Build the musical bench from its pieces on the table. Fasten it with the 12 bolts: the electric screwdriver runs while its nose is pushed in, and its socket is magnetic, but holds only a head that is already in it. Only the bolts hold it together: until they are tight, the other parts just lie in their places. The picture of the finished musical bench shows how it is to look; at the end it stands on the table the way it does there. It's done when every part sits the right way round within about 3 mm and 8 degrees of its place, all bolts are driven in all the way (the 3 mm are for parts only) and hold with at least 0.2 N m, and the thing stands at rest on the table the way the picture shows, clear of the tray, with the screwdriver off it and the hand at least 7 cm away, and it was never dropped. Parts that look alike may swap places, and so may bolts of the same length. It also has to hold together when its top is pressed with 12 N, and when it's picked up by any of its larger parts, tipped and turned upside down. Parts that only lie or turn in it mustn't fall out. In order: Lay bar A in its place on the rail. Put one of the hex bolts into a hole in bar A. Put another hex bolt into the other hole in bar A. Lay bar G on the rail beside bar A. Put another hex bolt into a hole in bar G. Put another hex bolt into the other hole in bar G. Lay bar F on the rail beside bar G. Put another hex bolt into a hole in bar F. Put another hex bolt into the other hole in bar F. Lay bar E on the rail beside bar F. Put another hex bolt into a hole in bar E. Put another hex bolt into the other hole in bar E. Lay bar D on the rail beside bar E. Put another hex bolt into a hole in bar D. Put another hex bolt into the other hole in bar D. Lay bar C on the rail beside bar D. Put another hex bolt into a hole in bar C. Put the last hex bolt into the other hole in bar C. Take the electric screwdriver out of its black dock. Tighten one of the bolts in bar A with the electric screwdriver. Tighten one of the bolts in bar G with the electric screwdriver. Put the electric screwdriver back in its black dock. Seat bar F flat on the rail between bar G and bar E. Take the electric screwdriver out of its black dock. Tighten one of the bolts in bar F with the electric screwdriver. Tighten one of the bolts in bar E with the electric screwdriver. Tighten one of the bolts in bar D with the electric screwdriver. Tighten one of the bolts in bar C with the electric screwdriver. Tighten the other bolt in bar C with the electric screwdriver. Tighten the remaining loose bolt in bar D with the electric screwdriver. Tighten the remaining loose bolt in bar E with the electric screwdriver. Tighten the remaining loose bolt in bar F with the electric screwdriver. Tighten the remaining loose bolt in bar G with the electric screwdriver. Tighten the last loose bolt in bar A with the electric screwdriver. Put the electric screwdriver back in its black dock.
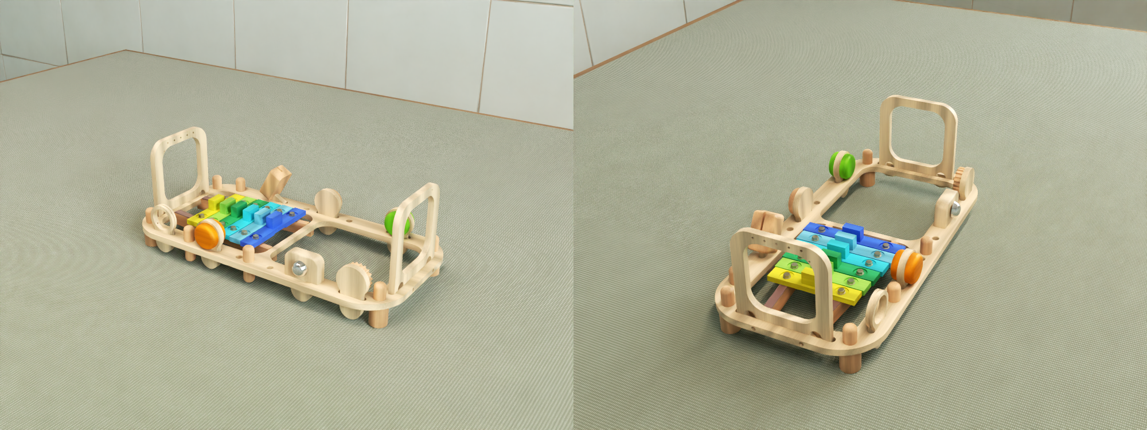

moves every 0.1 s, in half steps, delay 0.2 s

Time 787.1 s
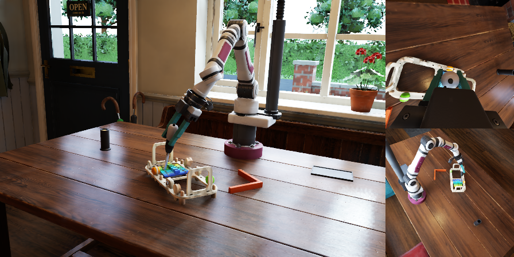C514 R474576516449586501445466576035

R477492539473500485500
R480492536475500486500
R483494528482502489500
R487496519488502492500
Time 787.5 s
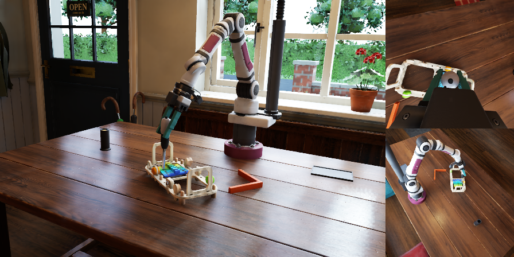C514 R468573525460590480443493582035

hold
hold
R500500500500500500500
hold
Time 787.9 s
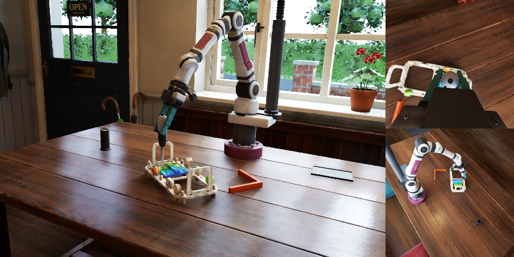C514 R466573527463590475443500582035

hold
hold
hold
hold
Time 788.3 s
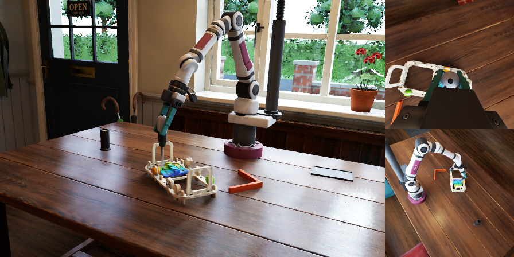C514 R466573527463590475443500582035

hold
hold
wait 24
R502498502498498502500
R505500503499496504500
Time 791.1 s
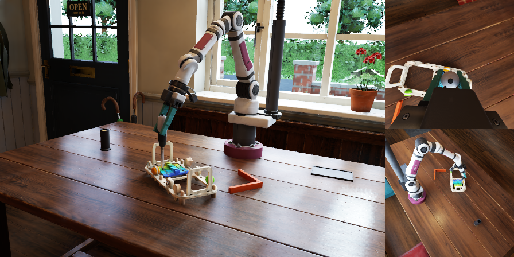C514 R466573527463590475443500582035

R507502505
R507502505
R507502503
R505502503
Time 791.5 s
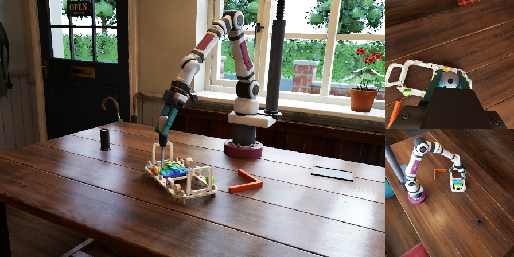C514 R468574528462589474442499581035

R505502503
R504502501
R504502499
R502502500
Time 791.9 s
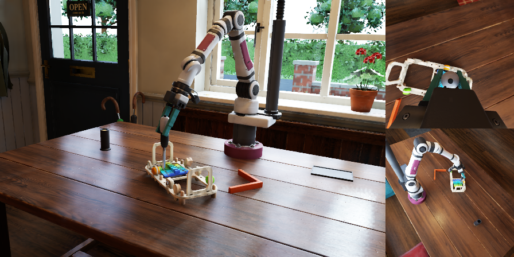C514 R469574528462589474442499581035

R500504500
R500504500
R500504500
R500506500
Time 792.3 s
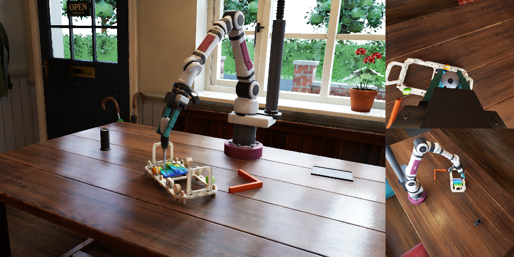C514 R469575528462589474442499581035

R500508500
hold
hold
hold
hold
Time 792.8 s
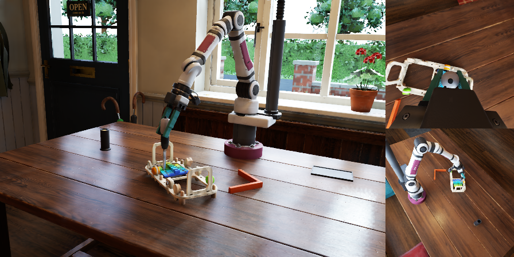C514 R469576528462589474442499581035

hold
hold
hold
hold
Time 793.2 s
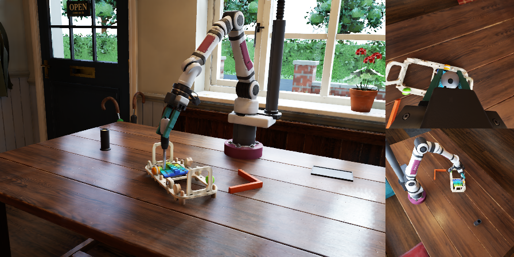C514 R469576528462589474442499581035

hold
hold
hold
hold
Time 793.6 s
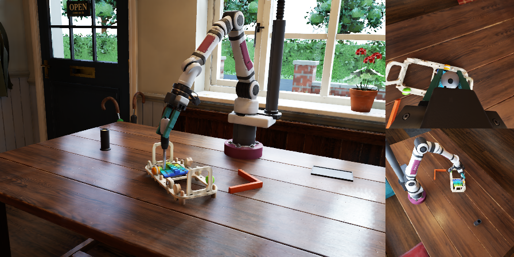C514 R469576528462589474442499581035

hold
R500504502
R500506502
hold
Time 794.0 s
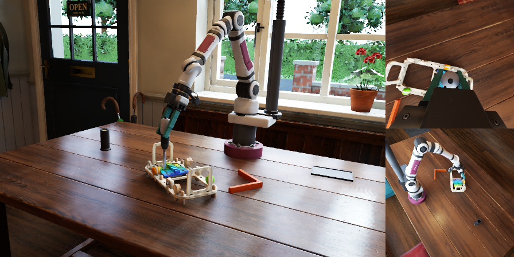C514 R469576528462589474442499581035

hold
hold
R500506502
hold
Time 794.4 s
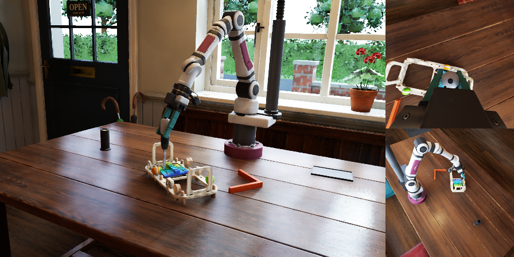C514 R469576528462589474442499581035

hold
hold
hold
hold
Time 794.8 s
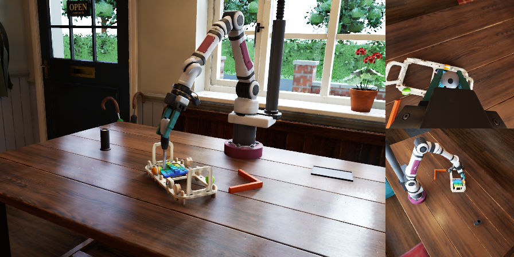C514 R469576528462589474442499581035

hold
hold
hold
hold
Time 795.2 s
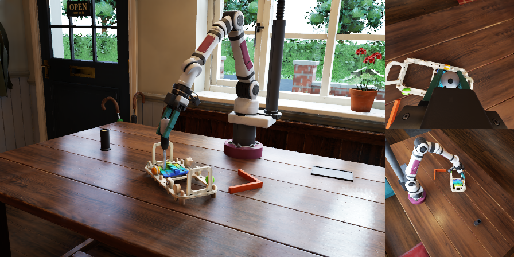C514 R469576528462589474442499581035

hold
hold
hold
hold
hold
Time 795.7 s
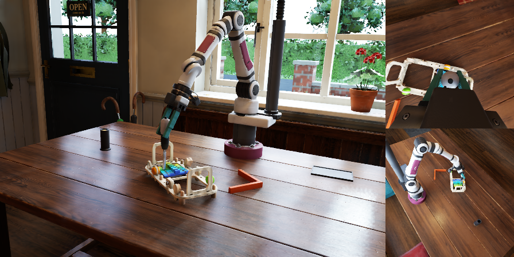C514 R469576528462589474442499581035

R500502502
hold
hold
hold
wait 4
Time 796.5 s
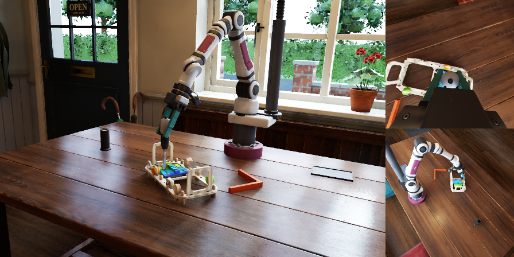C514 R469576528462589474442499581035

hold
hold
hold
hold
hold
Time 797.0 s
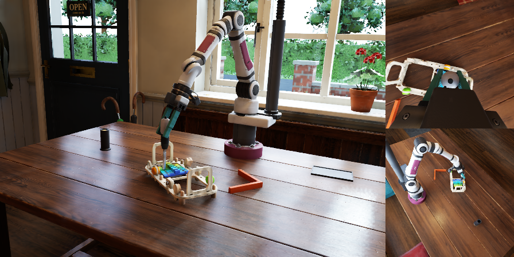C514 R469576528462589474442499581035

hold
hold
hold
hold
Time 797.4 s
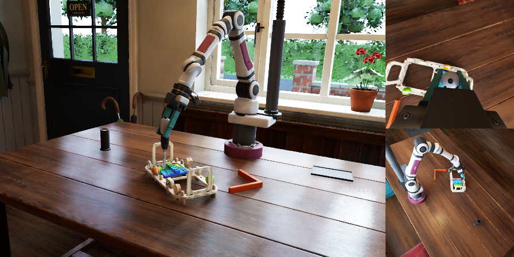C514 R469576528462589474442499581035

hold
hold
hold
hold
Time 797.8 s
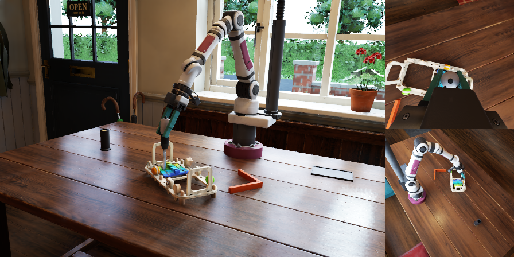C514 R469576528462589474442499581035

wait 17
R500506500
R500508500
hold
hold
R500506502
hold
